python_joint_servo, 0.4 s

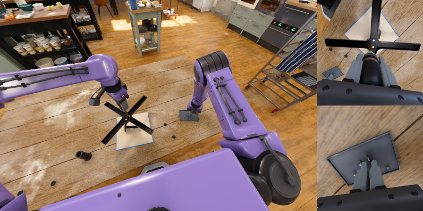R joints 110 0 -21 96 59 -32 162, 440 -371 27, -6 3 -100, -50 -87 0, 10. L joints 123 31 68 108 -36 -94 42, 440 72 333, 1 0 -100, 82 57 1, 35. Torso joints 807. Base. Camera 119 -19 751, 54 -15 -83, -27 -96 0
right.servo_j([1.911, 0.004, -0.364, 1.675, 1.022, -0.561, 2.830])
right.gripper.move(0.010)
left.servo_j([2.151, 0.536, 1.180, 1.891, -0.636, -1.632, 0.735])
left.gripper.move(0.035)
torso.move(0.807)
base.move(0.000, 0.000, 0.000)

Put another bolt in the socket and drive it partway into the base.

right.servo_j([1.912, 0.004, -0.364, 1.676, 1.022, -0.560, 2.829])
left.servo_j([2.138, 0.536, 1.170, 1.901, -0.662, -1.609, 0.733])
left.gripper.move(0.025)
